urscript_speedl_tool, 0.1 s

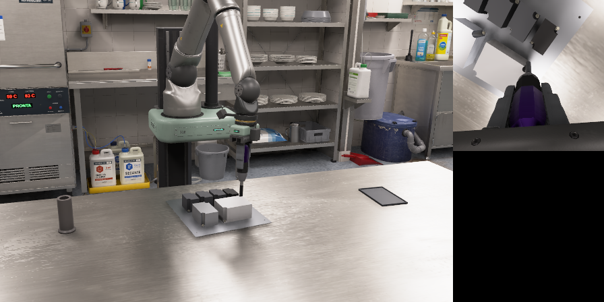R 57 443 1344, -4 99 -10, 47 10 88, 31. Base. Camera 595, 0 29 96, 100 -2 0

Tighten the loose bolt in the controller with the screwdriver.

speedl(in_tool([0.003, -0.011, 0.005, 0.00, -0.02, -1.53]), a=5)
rq_move(255)
set_base([0.000, 0.000, 0.00])
